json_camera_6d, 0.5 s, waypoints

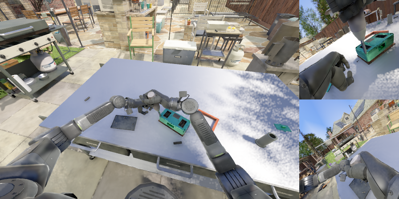R -45 16 522, -93 38 -1, -33 -79 51, 0, tips 37 64 103, 19 35 72, 5 33 72, -9 28 69, -21 27 69. L -3 79 715, 43 65 62, -75 64 -15, 1, tips 18 -35 106, 19 -59 108, 6 -43 74, -10 -40 66, -22 -39 59. Base. Head 14 42. Camera 597, -1 -70 -71
{"right": {"position": [-0.045, 0.016, 0.522], "rotation": [-0.189, -0.477, -0.858, -0.328, -0.793, 0.513], "gripper": 0.000, "thumb": [0.037, 0.064, 0.103], "index": [0.019, 0.035, 0.072], "middle": [0.005, 0.033, 0.072], "ring": [-0.009, 0.028, 0.069], "little": [-0.021, 0.027, 0.069]}, "left": {"position": [-0.003, 0.079, 0.715], "rotation": [0.499, 0.406, -0.766, -0.753, 0.640, -0.152], "gripper": 0.001, "thumb": [0.018, -0.035, 0.106], "index": [0.019, -0.059, 0.108], "middle": [0.006, -0.043, 0.074], "ring": [-0.010, -0.040, 0.066], "little": [-0.022, -0.039, 0.059]}, "base": [0.000, 0.000, 0.000], "head": [0.236, 0.729]}

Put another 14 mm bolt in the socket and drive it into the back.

{"right": {"position": [-0.044, 0.016, 0.522], "rotation": [-0.217, -0.471, -0.855, -0.329, -0.789, 0.518], "gripper": 0.000, "thumb": [0.034, 0.074, 0.096], "index": [0.021, 0.044, 0.051], "middle": [0.005, 0.043, 0.057], "ring": [-0.011, 0.040, 0.051], "little": [-0.022, 0.040, 0.045]}, "left": {"position": [-0.003, 0.079, 0.715], "rotation": [0.500, 0.405, -0.766, -0.753, 0.640, -0.153], "gripper": 0.001, "thumb": [0.018, -0.035, 0.106], "index": [0.019, -0.059, 0.108], "middle": [0.006, -0.044, 0.075], "ring": [-0.010, -0.040, 0.066], "little": [-0.021, -0.039, 0.060]}, "base": [0.000, 0.000, 0.000], "head": [0.236, 0.729]}
